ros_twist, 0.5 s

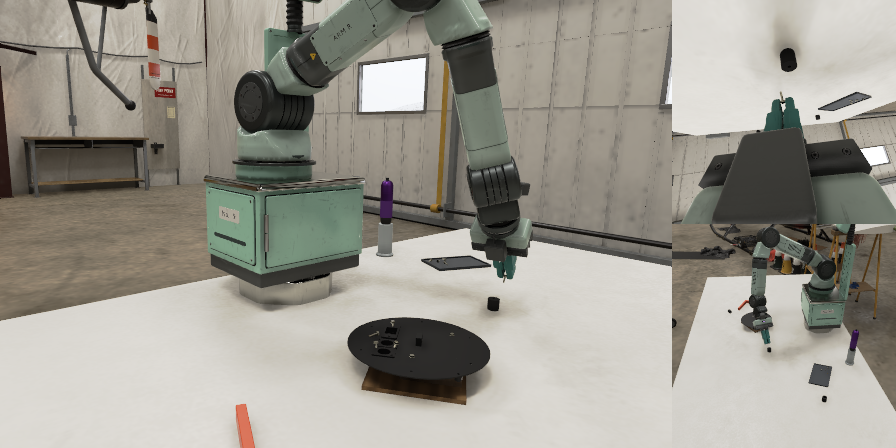R 351 257 840, -17 59 -79, -96 -28 0, 6. Camera 806 -572 1091, -74 65 -19, 66 75 2

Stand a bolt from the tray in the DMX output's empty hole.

twist: {linear: {x: 0.096, y: -0.207, z: 0.017}, angular: {x: 0.44, y: 0.10, z: -0.26}}
gripper: {position: 0.000}
